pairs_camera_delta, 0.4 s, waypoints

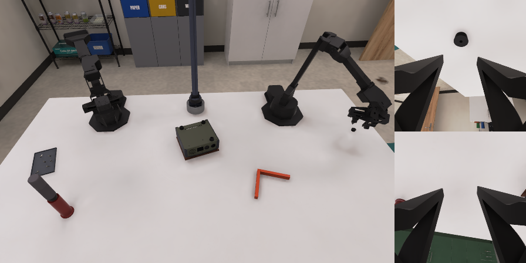R -356 -35 918, 14 84 52, 89 -34 31, 40. L 778 -41 1070, 21 30 93, -92 -26 29, 40. Camera 810, -2 -70 -71

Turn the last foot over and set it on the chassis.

R: position x=+1 y=+1 z=-1 rotation rx=+0.4 ry=+0.1 rz=+0.2 | L: position x=+5 y=+6 z=+6
